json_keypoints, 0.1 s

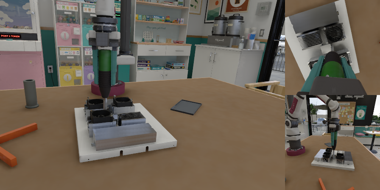R 393 -124 159, 1 0 -100, -45 -90 0, 37. Camera 949 -277 298, -85 43 -30, 43 90 5
{"arm": {"points": [392.2, -124.1, 279.4, 405.8, -98.9, 159.4, 380.3, -150.0, 159.4]}}

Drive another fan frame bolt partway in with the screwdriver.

{"arm": {"points": [392.1, -124.1, 275.9, 402.6, -103.1, 155.9, 381.5, -145.5, 156.0]}}
